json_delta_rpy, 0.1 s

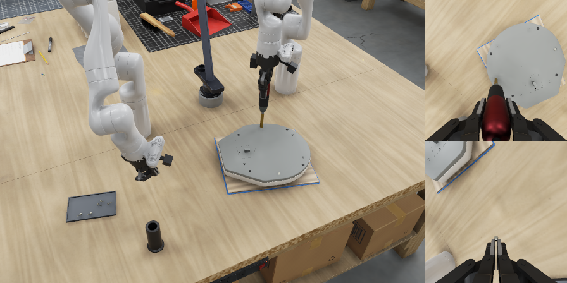R 364 -372 859, -22 31 -92, 71 -60 -37, 2. L 282 69 975, 1 1 -100, 71 -70 0, 34. Camera 1199 -571 1741, -67 32 -67, 44 90 0

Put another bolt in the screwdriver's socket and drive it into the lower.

{"right": {"position": {"x": 3.9, "y": 13.8, "z": 2.0}, "rotation": {"roll": 2.1, "pitch": -2.1, "yaw": 2.8}, "grip": 0.00}, "left": {"position": {"x": 0.0, "y": -0.1, "z": 0.0}, "grip": 0.23}}
